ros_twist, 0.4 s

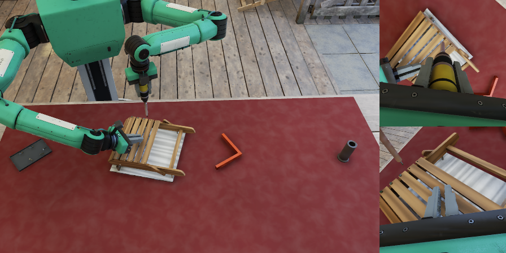R 607 48 113, -18 82 -54, 98 21 0, 8. L 506 120 254, 0 0 -100, 2 100 0, 34. Base. Camera 1401 -93 1136, -58 27 -77, 41 91 1

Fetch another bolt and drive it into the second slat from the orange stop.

right_twist: {linear: {x: 0.015, y: 0.026, z: -0.045}, angular: {x: -0.07, y: -0.02, z: 0.06}}
right_gripper: {position: 0.009}
left_twist: {linear: {x: -0.001, y: 0.027, z: -0.024}, angular: {x: -0.01, y: 0.00, z: 0.00}}
left_gripper: {position: 0.000}
cmd_vel: {linear: {x: 0.000, y: 0.000}, angular: {z: 0.000}}
